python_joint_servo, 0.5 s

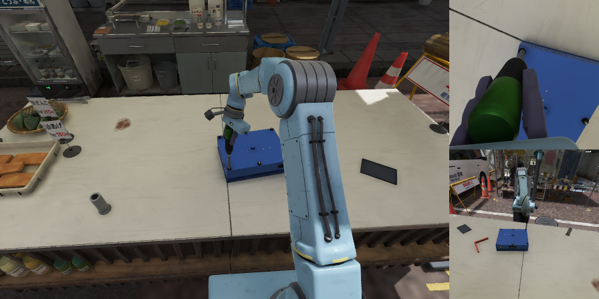R joints -3 43 10 81 -9 78 38, 607 141 257, -21 27 -94, 82 57 -3, 30. Torso joints 566. Base. Camera 20 180 795, 69 -4 -72, -6 -100 0
arm.servo_j([-0.047, 0.758, 0.169, 1.417, -0.161, 1.358, 0.663])
arm.gripper.move(0.030)
torso.move(0.566)
base.move(0.000, 0.000, 0.000)

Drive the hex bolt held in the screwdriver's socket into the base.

arm.servo_j([-0.085, 0.754, 0.105, 1.419, -0.117, 1.363, 0.629])
arm.gripper.move(0.000)
torso.move(0.567)
